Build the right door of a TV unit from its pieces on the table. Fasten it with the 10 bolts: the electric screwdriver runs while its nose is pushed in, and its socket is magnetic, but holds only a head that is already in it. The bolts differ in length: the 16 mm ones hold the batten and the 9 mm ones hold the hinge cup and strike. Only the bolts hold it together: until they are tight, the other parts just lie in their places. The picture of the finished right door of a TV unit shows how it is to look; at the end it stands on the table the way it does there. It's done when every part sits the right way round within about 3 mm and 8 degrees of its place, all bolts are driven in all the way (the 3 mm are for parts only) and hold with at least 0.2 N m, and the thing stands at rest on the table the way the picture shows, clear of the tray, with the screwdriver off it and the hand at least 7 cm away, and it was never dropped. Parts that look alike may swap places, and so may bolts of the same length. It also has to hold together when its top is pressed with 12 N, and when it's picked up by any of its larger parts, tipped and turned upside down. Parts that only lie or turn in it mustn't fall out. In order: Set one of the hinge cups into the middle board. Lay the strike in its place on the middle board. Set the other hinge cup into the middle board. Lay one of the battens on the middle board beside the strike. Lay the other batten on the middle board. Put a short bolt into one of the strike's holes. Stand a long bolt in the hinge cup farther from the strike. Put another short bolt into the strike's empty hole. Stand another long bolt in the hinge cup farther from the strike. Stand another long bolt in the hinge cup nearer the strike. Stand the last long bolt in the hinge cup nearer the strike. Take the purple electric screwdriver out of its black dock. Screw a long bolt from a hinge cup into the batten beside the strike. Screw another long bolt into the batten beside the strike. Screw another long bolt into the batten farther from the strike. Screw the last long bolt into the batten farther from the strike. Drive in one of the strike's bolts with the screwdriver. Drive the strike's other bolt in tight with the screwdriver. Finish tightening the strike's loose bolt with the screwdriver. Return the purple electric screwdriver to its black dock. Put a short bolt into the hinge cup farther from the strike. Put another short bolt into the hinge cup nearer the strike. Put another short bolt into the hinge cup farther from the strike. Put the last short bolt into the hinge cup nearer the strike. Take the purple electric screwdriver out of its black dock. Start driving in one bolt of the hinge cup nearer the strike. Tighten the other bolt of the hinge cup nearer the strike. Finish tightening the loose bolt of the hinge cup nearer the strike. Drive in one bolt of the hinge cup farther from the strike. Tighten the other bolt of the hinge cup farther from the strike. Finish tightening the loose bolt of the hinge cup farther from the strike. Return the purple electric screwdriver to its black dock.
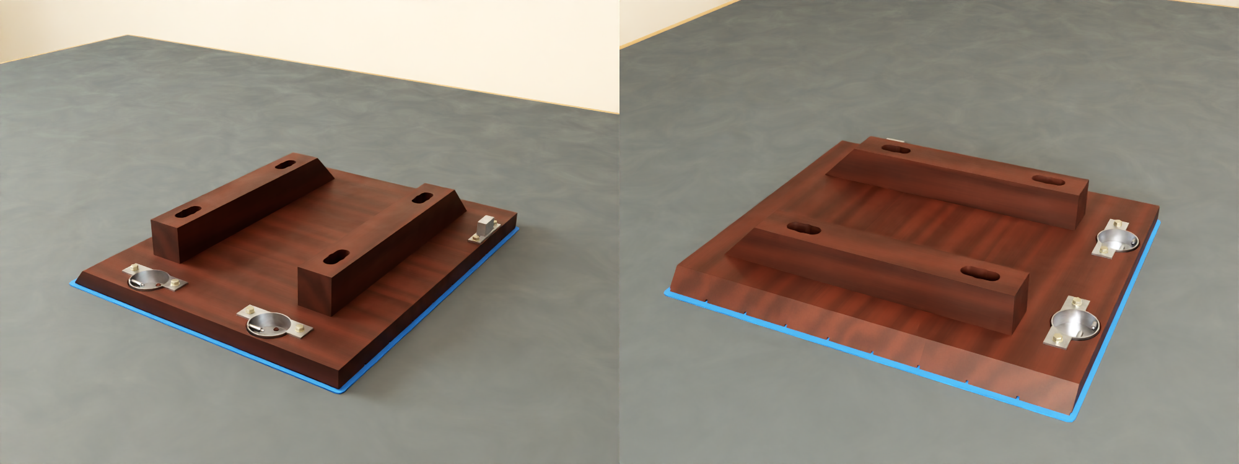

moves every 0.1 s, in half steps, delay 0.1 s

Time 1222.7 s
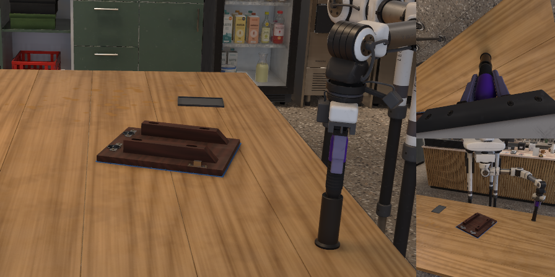C519 R563614544500600501481501402032e624555610

R502506500
hold
hold
R502506500500500500500
hold
hold
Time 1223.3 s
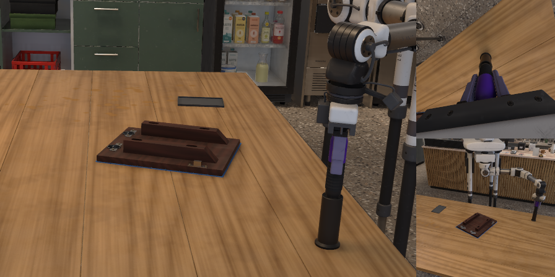C519 R563614544499600501481501402032e625555610

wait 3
R502506500500500498516
R502508500
hold
R500508500500500500500
R500500500
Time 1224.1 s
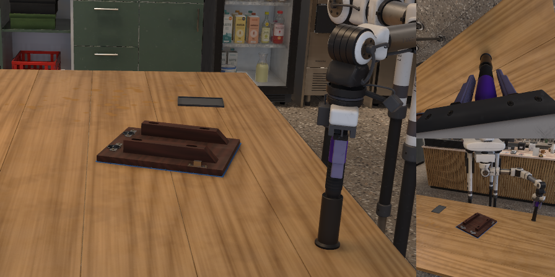C519 R564615544500600501481501402048e625555610

hold
hold
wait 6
R500498500
R500488500
R500472500
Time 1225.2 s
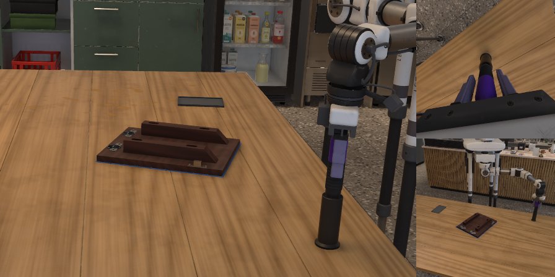C519 R564615544499600501481500402048e625555611

R500446500
R500426502
R500416500
R500420500
R500436500
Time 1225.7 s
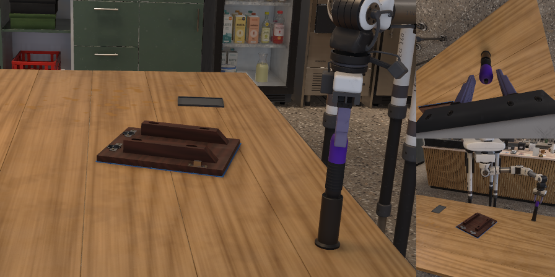C519 R564598544499600500481500402048e625548611

R502454500
R502478500
R502492498
R500500500
hold
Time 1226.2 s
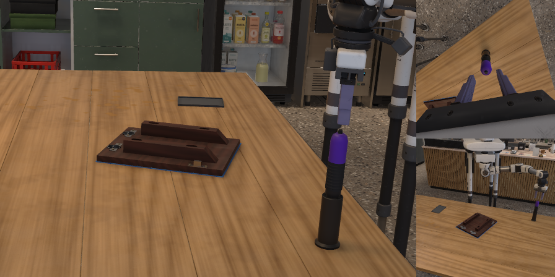C519 R564590544499600500481500402048e624543611

hold
hold
hold
hold
hold
